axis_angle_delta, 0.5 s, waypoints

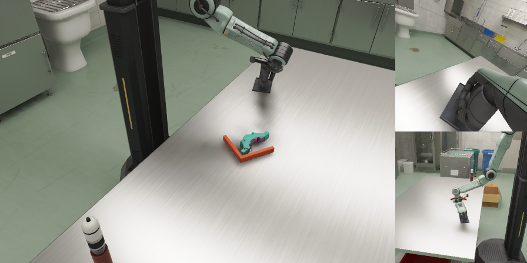R 407 164 763, -19 -1 -98, -22 98 3, 0, tips 23 49 128, 25 64 130, 8 52 81, -13 50 72. Base. Camera 694 -1130 1542, -33 71 -63, 91 41 -1

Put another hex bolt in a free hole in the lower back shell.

position: -0.2 -0.5 1.4; rotation: -0.08 0.50 -0.86 13.2; gripper: 0.0; thumb: 0.0 0.1 0.0; index: 0.0 -0.1 0.0; middle: 0.0 0.0 0.4; ring: 0.0 -0.1 0.4
base: 0.0 0.0 0.0
